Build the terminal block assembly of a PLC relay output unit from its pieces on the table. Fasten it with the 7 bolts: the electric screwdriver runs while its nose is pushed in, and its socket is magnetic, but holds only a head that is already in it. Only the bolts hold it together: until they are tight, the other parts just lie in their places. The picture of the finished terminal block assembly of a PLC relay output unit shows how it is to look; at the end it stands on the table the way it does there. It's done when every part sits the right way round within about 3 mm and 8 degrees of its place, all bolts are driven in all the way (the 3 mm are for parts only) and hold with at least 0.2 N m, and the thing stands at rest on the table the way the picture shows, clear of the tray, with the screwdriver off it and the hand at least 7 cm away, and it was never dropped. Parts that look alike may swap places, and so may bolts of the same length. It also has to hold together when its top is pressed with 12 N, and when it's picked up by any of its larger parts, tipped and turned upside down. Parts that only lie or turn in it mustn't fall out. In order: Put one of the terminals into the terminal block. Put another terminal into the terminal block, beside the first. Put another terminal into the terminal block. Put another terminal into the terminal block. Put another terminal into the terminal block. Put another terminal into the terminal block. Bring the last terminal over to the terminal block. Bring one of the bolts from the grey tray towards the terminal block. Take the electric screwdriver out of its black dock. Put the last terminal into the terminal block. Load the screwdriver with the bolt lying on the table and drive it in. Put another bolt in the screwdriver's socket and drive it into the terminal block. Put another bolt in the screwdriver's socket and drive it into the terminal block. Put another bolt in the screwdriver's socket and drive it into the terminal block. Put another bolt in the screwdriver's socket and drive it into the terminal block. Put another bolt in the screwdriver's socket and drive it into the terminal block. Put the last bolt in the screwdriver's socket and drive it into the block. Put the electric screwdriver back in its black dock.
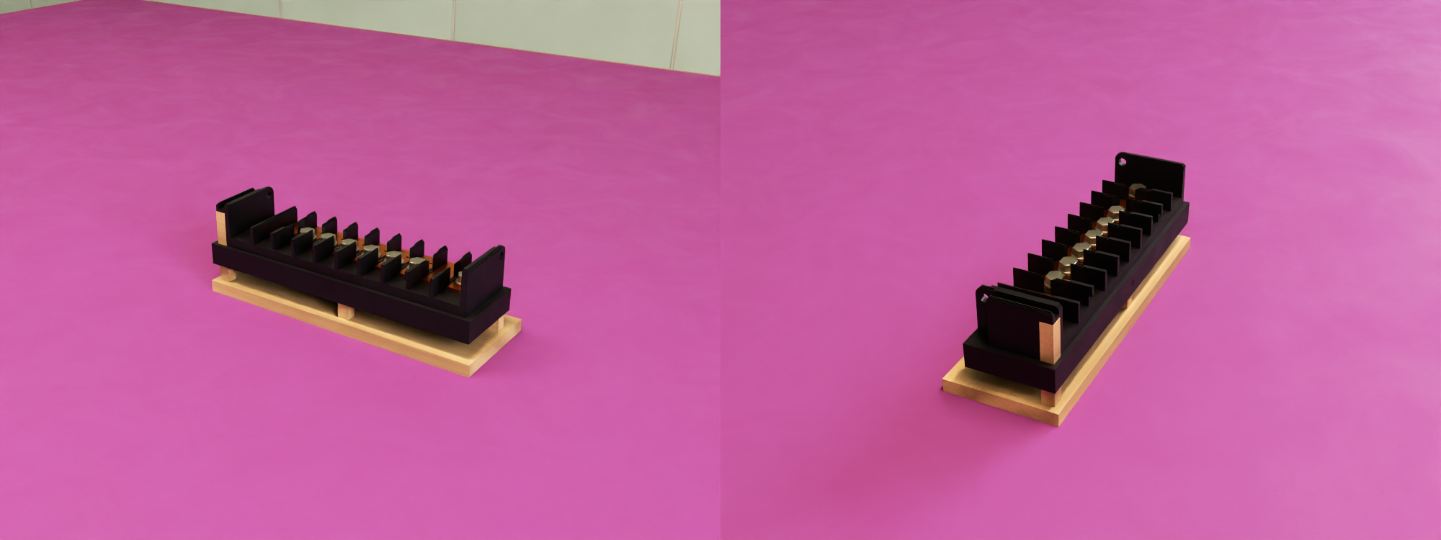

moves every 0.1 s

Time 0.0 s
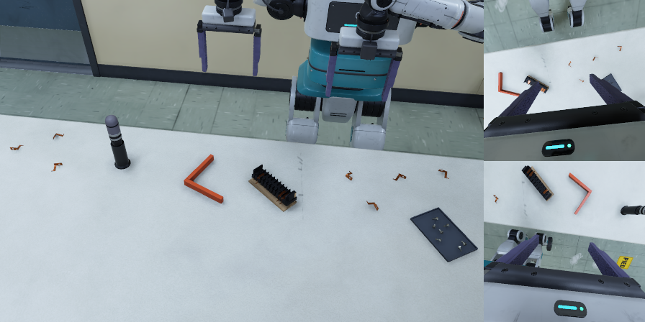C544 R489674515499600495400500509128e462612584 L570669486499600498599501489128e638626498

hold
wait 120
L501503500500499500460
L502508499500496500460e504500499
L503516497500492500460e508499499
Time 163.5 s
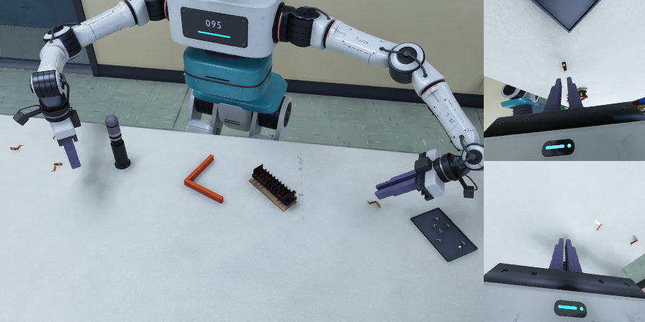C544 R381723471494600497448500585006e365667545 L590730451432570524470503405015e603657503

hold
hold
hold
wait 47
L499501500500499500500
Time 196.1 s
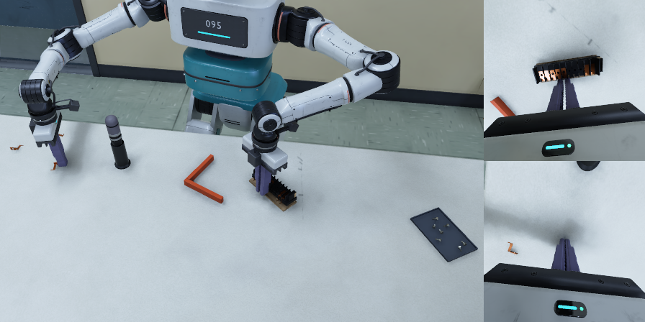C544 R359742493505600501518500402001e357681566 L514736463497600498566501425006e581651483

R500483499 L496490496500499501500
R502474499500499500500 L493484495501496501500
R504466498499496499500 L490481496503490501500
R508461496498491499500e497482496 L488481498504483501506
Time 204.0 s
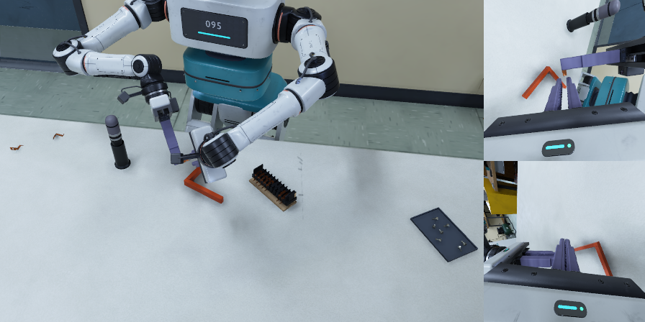C544 R457709458526571434477570567001e370676540 L460708467472572564467430564012e541648472

L497503503
L498503503500500500500
L499502502
L499501500
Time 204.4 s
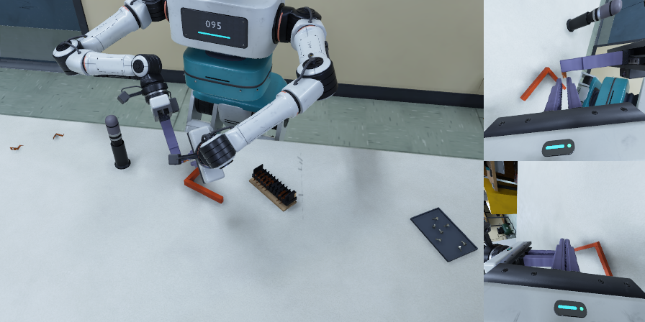C544 R457709458526571434477570567001e370676540 L459710468472571564466430563012e540648472

L499501499
hold
hold
L500500500500500500488
hold
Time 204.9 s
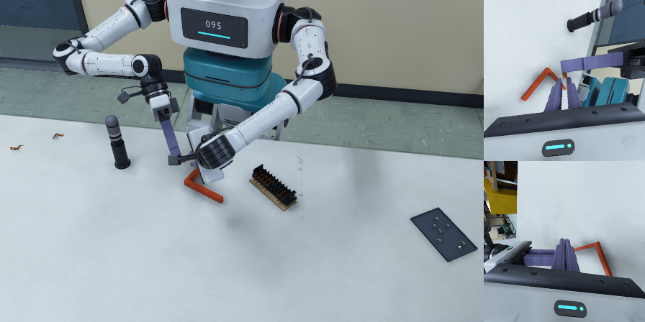C544 R457709458526571434477570567001e370676540 L459710468472571564466430563012e540649472

hold
hold
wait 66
R500500500500500500514
R500500500500500500511
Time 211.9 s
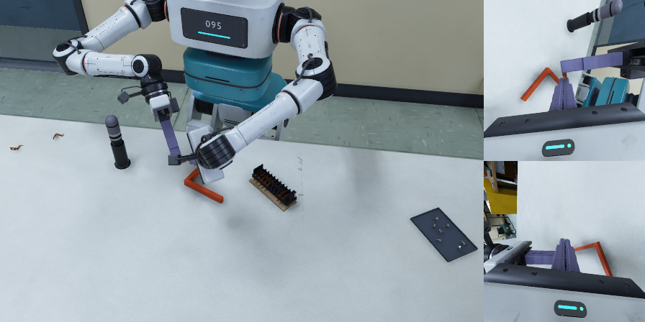C544 R457709458526571434477570567001e370676541 L459710468472571564467430563000e540649472

hold
hold
R499499501
R498497503
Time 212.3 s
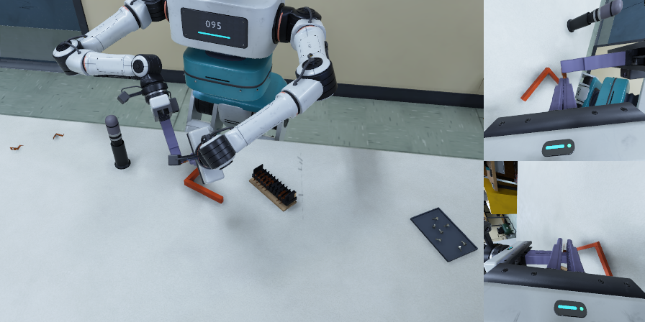C544 R457709458526571434477570567012e370676541 L459710468472571564466430563000e540649472

R497494507 L500500501
R495489512 L501500501499501501500e501496500
R491484519500500501500 L503501500497503503500
R487482528501498502500 L507502499494508506500
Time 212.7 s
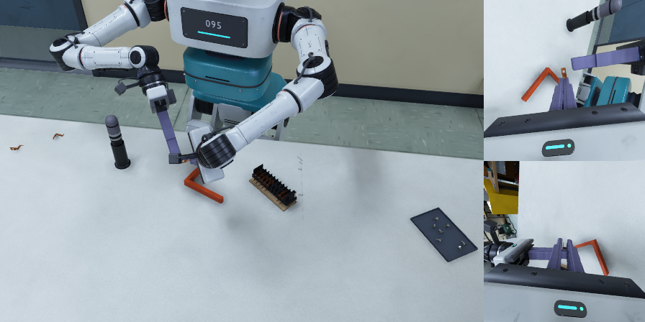C544 R454704463526571434476571567012e367674544 L460710468472572563469431565000e540648472

R483484535502497504505 L511503499490514509500
R480490540504495507500 L515505498486520512500
R477496543505494508500 L519506497484524515500
R475501543505492509500 L521505496483528516500
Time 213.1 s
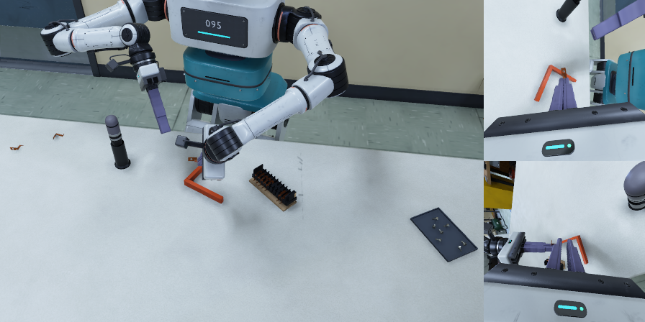C544 R445699481523576439466565568017e359667554 L466712469476579556503443582000e548647473

R471505542506491510497 L521505496482530515500
R464509537507491511500 L522505497482531514500e520495504
R458511532507490510500e485489548 L522505497483531513500
R453513527507490509500 L522505495484532512500
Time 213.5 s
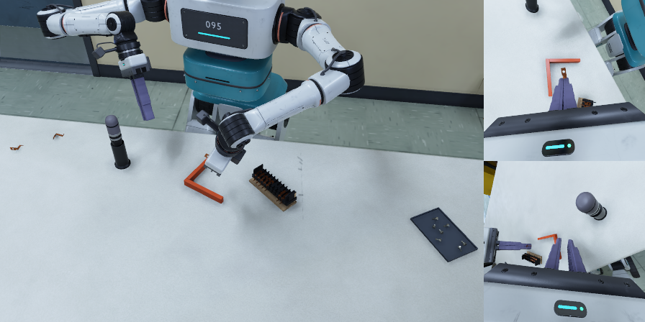C544 R430703498519584449447553567017e351663573 L477714469480588543552473581000e557645475

R450513523506490509500 L522504495485533511500
R451513521507490509500 L522504495485534509500e517497505
R452511521507490509500 L522505496485535508500
R452509522507489509500 L522505496486535507500
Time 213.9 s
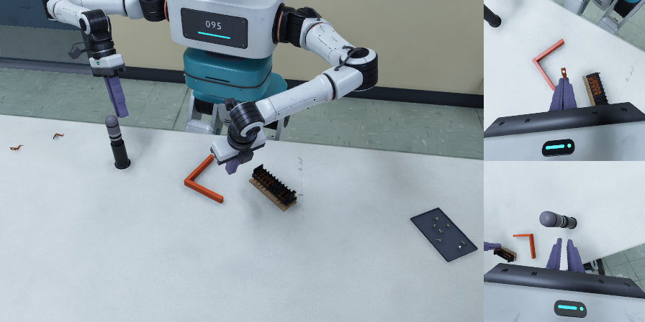C544 R408709508515590460431539562014e349660594 L489716468486595529589499546000e565645477

R452508522507489509500 L522505496487535506500
R451508520507490508500 L522504495487535505500e516499506
R450509519507490508500 L521504495488536503500
R450510519508489507500 L520504495488536502500
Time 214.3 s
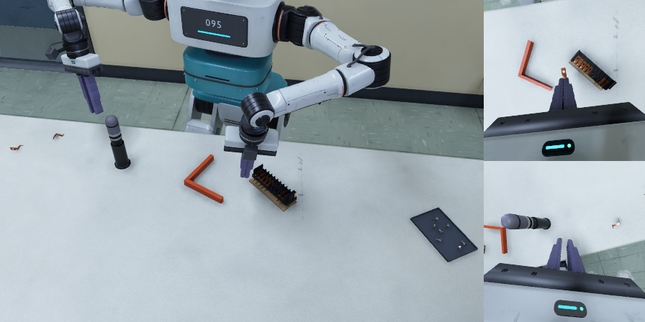C544 R386713518509595471418524552014e351657606 L501719465490598516599511492000e573645480

R449510517508489507500 L520504496489536501500
R450509511508489507500 L521504495490536499500
R451509504508489507500 L520506495491533498500e512499507
R451510495508489506500 L516511496493527498500
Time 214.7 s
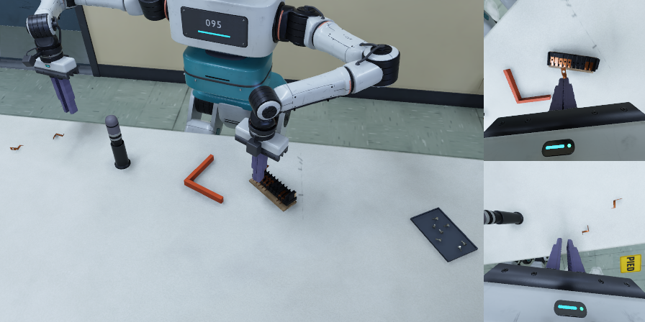C544 R364717524504599484409510539014e351657606 L511722462496600504580505441000e579646483

R455512489507489506500 L512514498495520498500
R464516487506491505500 L507515499497511499500
R473520489505493504500 L503514499499505500500
R483522493503496503500 L501510500
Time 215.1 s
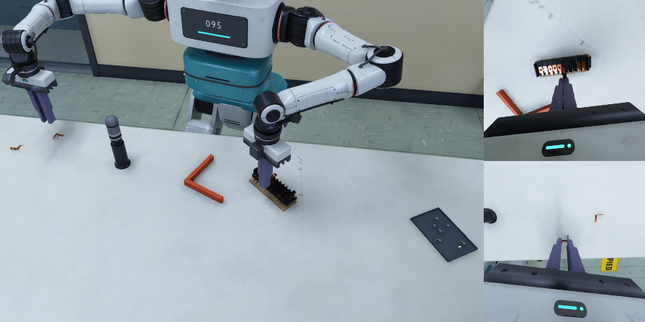C544 R347724520500600494404502527014e349661595 L515728460498600499566501425000e581648484

R492521496501498502500 L501507501
R497516499 L501504501
R500511500 L500502500
hold
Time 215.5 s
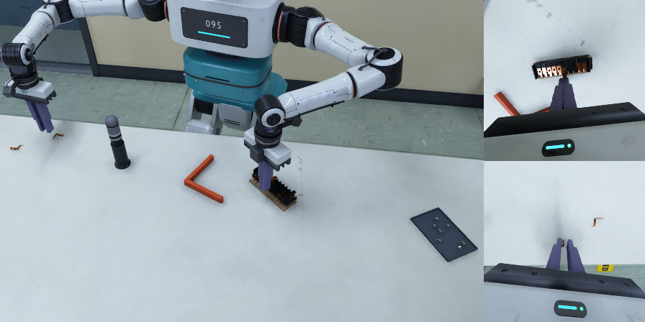C544 R345732520499600495403500525014e349663594 L515730460498600499566501425000e582649484

hold
hold
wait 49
R500501500
R500503499500499500500 L501501500499501500500
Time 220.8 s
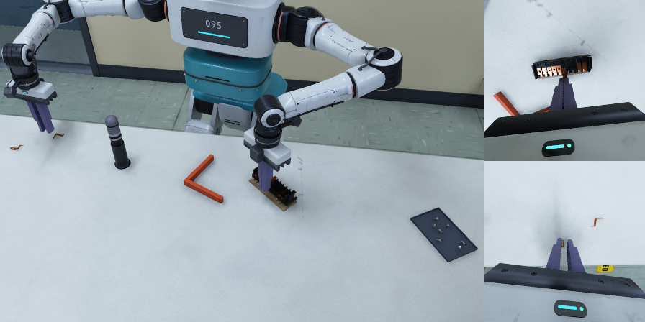C544 R345732519498600495403500525014e349663594 L515730460498600499566501425000e581649484

R501506500 L501502500
R501510502500499500500 L500504501
R501513503500498500500 L500505501
R500515502 L500504500
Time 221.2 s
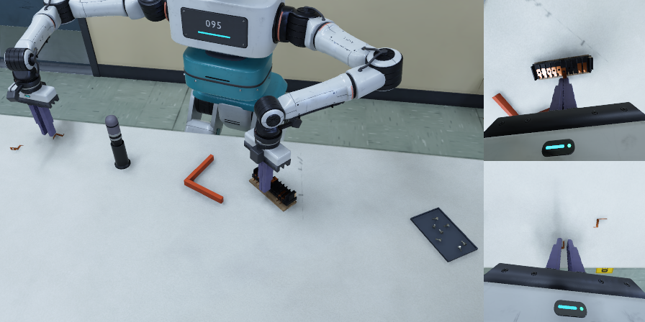C544 R345736520499600495403500523014e350664594 L515731461498600498566500425000e582650484

R500515501500499500500 L500503499
R500513500 L500502500
R501510500 L500501501
R501506500 L500500500
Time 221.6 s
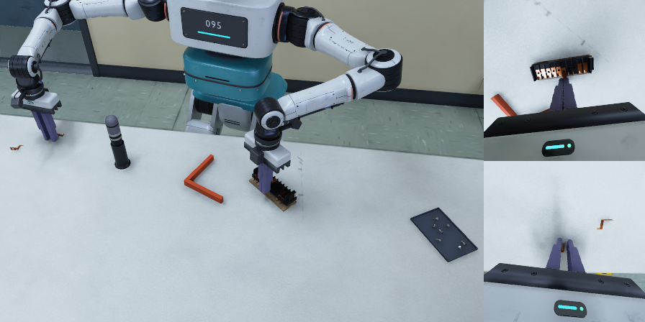C544 R345742520499600495402500522014e350665594 L515732461498600498566500425000e582650484

R500503500 L501500499
R500502500 L501501499
L500503501
L500505501
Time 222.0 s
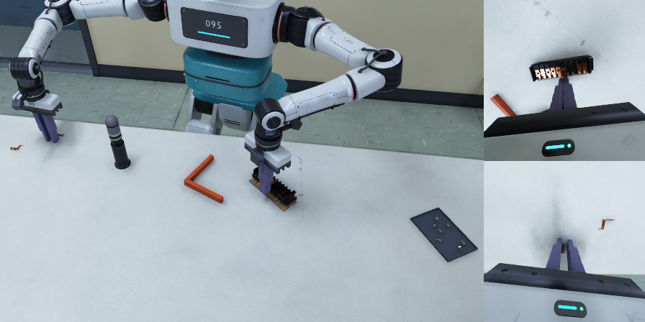C544 R345743520499600495402500522014e350665594 L516733460498600498566500425000e582650484

L500506501
L500505500
L499504499
hold
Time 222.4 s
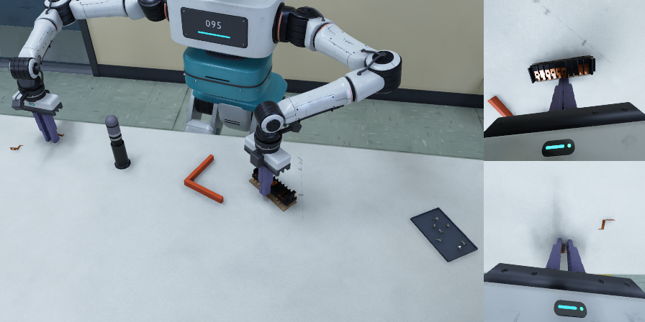C544 R345743520499600495402500522014e350665594 L515735460498600498566500425000e581651484

L500501500
hold
L502501500
L501502500
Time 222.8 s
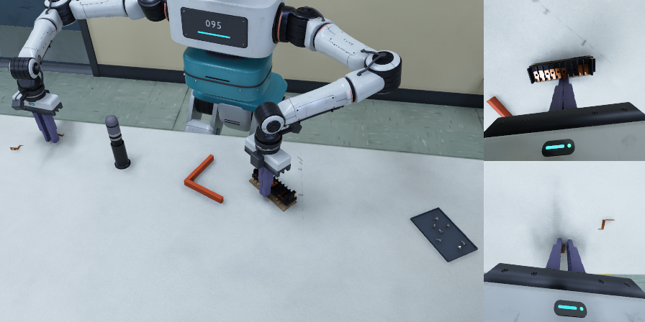C544 R345743520499600495402500522014e350665594 L516736460498600498566500425000e582651484

L500503501
hold
L500502500
R500500500500500500486
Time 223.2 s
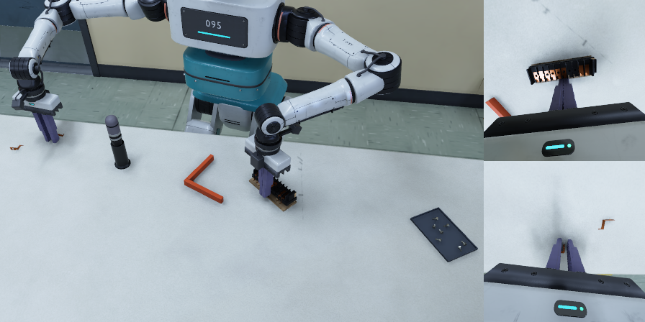C544 R345743520499600495402500522014e350665594 L516737461498600498566500425000e582652484

hold
hold
hold
hold
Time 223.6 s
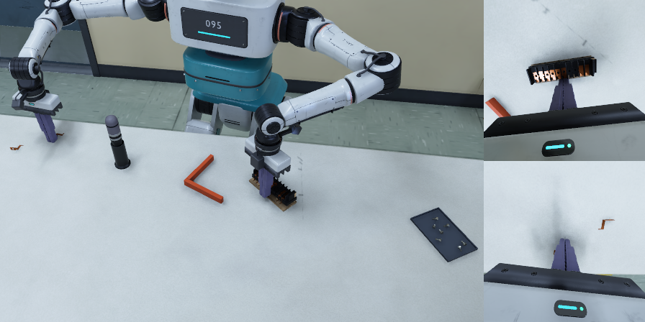C544 R345743520499600495402500522001e350665594 L516737461498600498566500425000e581652484

hold
hold
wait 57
L500500500500500501514
L500500500500500501508
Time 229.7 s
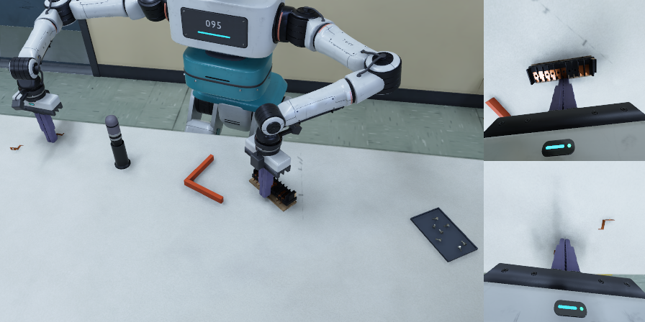C544 R345743520499600495402500522001e350665594 L516737461497600498566500425000e582652484

L500500501500500500500
hold
L500500500
hold
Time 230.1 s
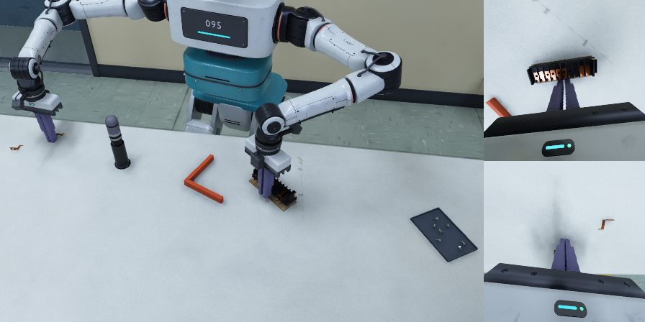C544 R345743520499600495402500522001e350665594 L516737461497600498566500425006e582652484

R500499500
R500496501
R500490501
R500481500e499492501
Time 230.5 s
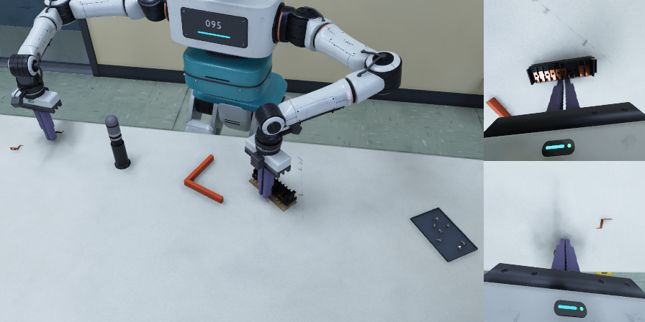C544 R345740521499600495402500522001e350665595 L516737461497600498566500425006e582652484

R502472500
R504463499500503499500
R507456497501506497500
R512453496502511495500
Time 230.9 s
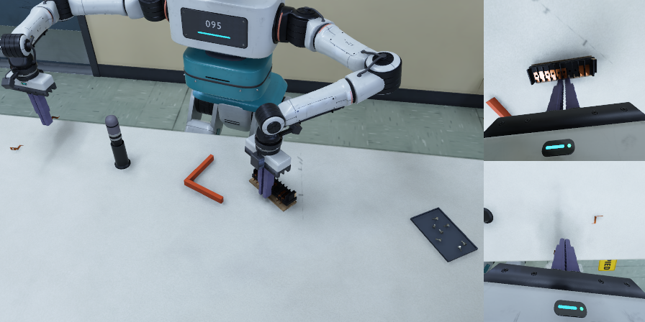C544 R348722520501600495404502529001e349661594 L516737461497600498566500425006e582652484

R517453494502517493500
R521454493503522492500
R524456493504525491500
R528459493505526490500
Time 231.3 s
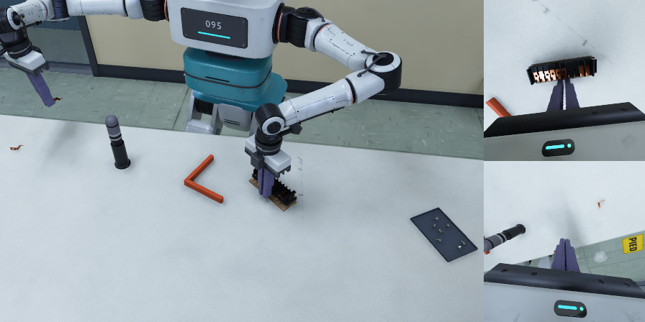C544 R358702516512599497421512560001e349658587 L516737461497600498566500425006e582652484

R532464492506527489500e501488484
R537473491507527489500
R543482491508526490500 L500500500
R548491490509526490500e501498489 L500499499
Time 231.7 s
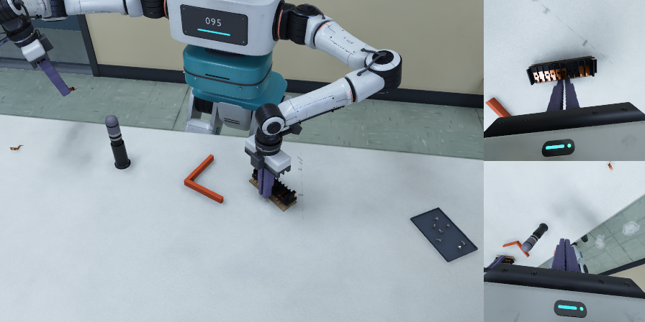C544 R376691511527596500453513588001e350655580 L516737461497600498566500425006e582651484

R551495489510526490500 L498494498
R553496489511525489500 L496488497
R553498487511525489500 L494482496500499500500
R553500485512525490500e503501486 L489474496500497502500
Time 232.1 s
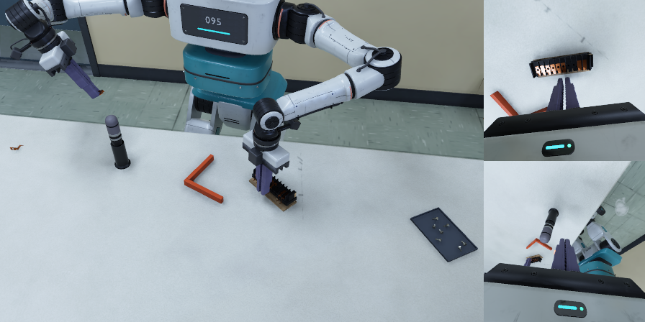C544 R396689506540592502487503599001e351655574 L514732459497600498566500425006e581648483

R553501485514524490500 L484468498500493504506e497492500
R554500486515523489500e504502484 L478465502500487507500
R554499487515523489500 L473466507502481510500
R555497488515522490500 L467468512503476513500
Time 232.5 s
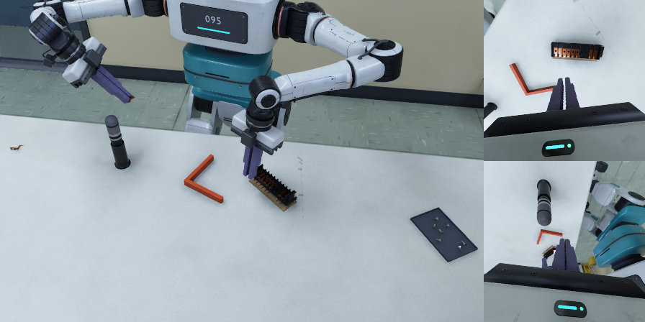C544 R423688500556582506525477594001e353656566 L502715462485599497582511443011e580643483

R555501488517522490500 L463473517505473515500
R554500485518521490500e508502479 L461473517507472517500
R551502484519520490500 L461473516508472517500
R547509486519520490500 L463477515509475516500e499497502
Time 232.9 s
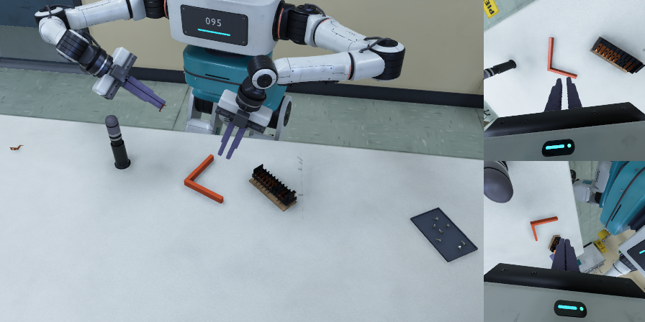C544 R446689494570571509545447572001e357657556 L484704470462592496592537483012e580643484

R541518488520519490500e507513487 L464483515510478514500
R535527489521518490500 L468493515509483511500
R531534488520517490500 L472502514506489508500
R526535491519515491500 L479511512503494504500
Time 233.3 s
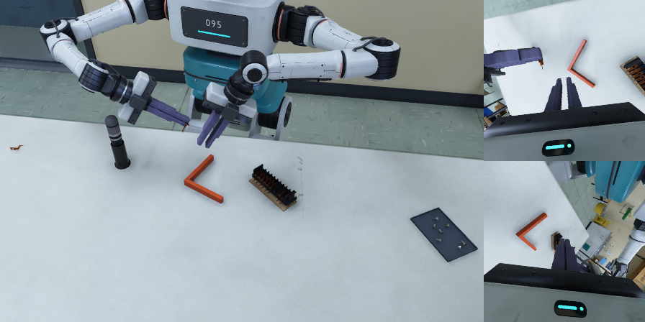C544 R462702490581557510550422538001e361665550 L470702477450587496586550509012e577642483

R522531493516512493500 L486514510
R515522494511508496500 L492512507
R509514496507505497500 L496508504
R504507498503503498500 L498505502
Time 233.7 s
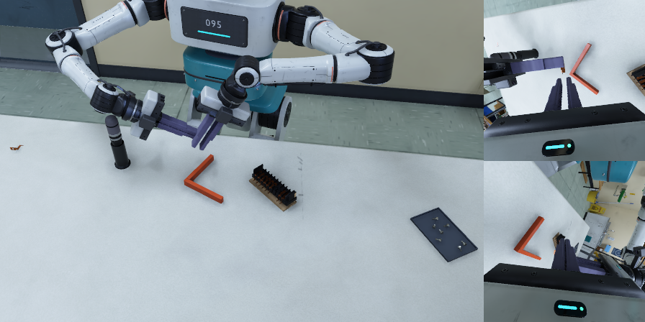C544 R468710488586550509548414519001e364672547 L466707480450586496586550509012e574643481

R501502499 L499502501
hold
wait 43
L500501500
L499502501
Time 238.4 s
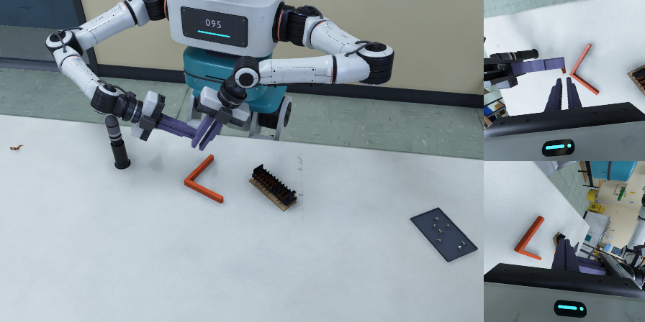C544 R468710488586550509548414519001e364672548 L466707480450586496586550509012e574644481

L498503501
L497503501
L497504501
L497506501
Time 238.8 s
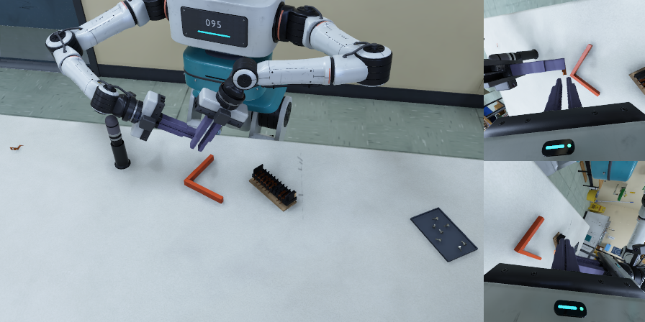C544 R468710488586550509548414519001e364672548 L465709481450586496586550509012e572644480

L497506502499500500500
L497505502
L498504501
L498503500
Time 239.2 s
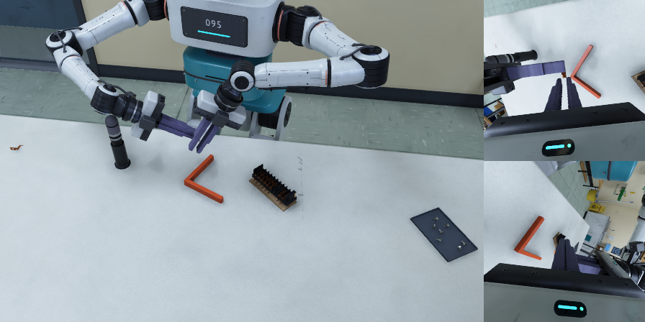C544 R468710488586550509548414519001e364672548 L464711481450586495586550509012e571645479

L498502500
L499502500
hold
hold
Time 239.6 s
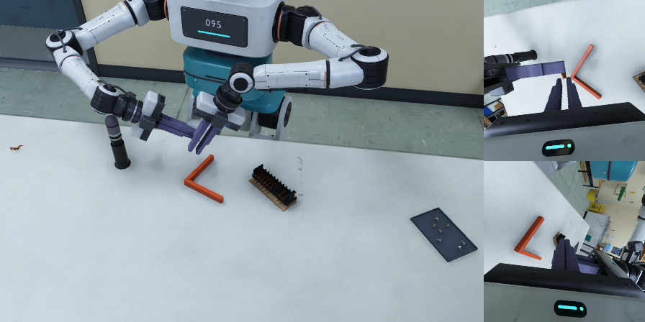C544 R468710488586550509548414519001e364672548 L463712481450586495586550509012e571645479

L500500500500501500488
hold
hold
hold
